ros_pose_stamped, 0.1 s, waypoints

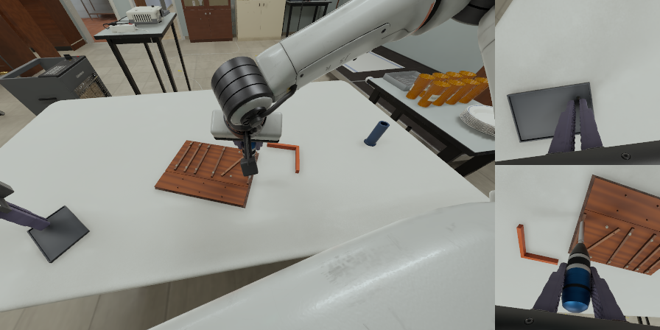R 459 -146 173, 49 -23 -84, 42 91 0, 38. L 506 468 25, 0 -1 -100, 79 61 0, 8. Base. Head -20 50. Camera 143 -26 490, 60 -22 -77, -34 -94 0
right_pose: {position: {x: 0.4588, y: -0.1464, z: 0.1733}, orientation: {x: 0.204, y: 0.937, z: -0.062, w: 0.277}}
right_gripper: {position: 0.0375}
left_pose: {position: {x: 0.5064, y: 0.4681, z: 0.0248}, orientation: {x: 0.442, y: 0.897, z: -0.002, w: 0.002}}
left_gripper: {position: 0.0082}
base: {forward: 0.0000, left: 0.0000, turn_left: 0.000}
head: {pan: -0.348, tilt: 0.874}

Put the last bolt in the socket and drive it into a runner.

right_pose: {position: {x: 0.4586, y: -0.1464, z: 0.1741}, orientation: {x: 0.204, y: 0.938, z: -0.065, w: 0.272}}
right_gripper: {position: 0.0274}
left_pose: {position: {x: 0.5077, y: 0.4664, z: 0.0263}, orientation: {x: 0.438, y: 0.899, z: -0.001, w: 0.001}}
left_gripper: {position: 0.0121}
head: {pan: -0.345, tilt: 0.876}
